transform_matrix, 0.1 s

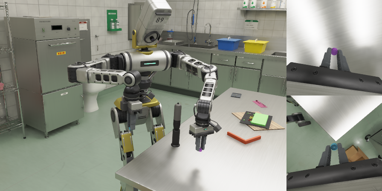R 484 -274 978, 0 -1 -100, 100 0 0, 20. L 549 58 830, 1 0 -100, -1 -100 0, 18. Base. Camera 1403 -667 1443, -85 42 -31, 43 90 2
right matrix: -0.005 1.000 -0.002 0.484 1.000 0.005 -0.008 -0.274 -0.008 -0.002 -1.000 0.978; gripper: 0.020
left matrix: 1.000 -0.013 0.007 0.549 -0.013 -1.000 0.000 0.058 0.007 0.000 -1.000 0.830; gripper: 0.018
base: 0.000 0.000 0.000

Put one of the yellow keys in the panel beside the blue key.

right gripper: 0.018
left matrix: 1.000 -0.012 0.005 0.548 -0.012 -1.000 0.000 0.058 0.005 0.000 -1.000 0.838; gripper: 0.015
